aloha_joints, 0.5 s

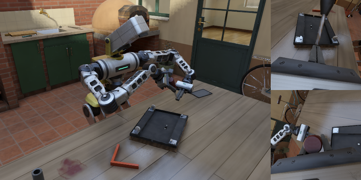R joints 78 15 -65 109 -111 65 -122, 405 136 232, 25 75 -62, 62 -61 -49, 35. L joints 52 84 -66 112 -40 52 -79, 383 228 108, 15 -84 -52, -98 -18 0, 2. Torso joints 305. Base. Camera 1088 -810 748, -66 62 -43, 68 73 1
[0.906, 1.470, -1.145, 1.952, -0.689, 0.907, -1.386, 0.01, 1.365, 0.267, -1.141, 1.908, -1.933, 1.129, -2.126, 0.32, 0.305, 0.000, 0.000, 0.000]

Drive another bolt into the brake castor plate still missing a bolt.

[0.908, 1.460, -1.144, 1.956, -0.701, 0.899, -1.370, 0.00, 1.366, 0.268, -1.139, 1.910, -1.933, 1.129, -2.125, 0.23, 0.305, 0.000, 0.000, 0.000]
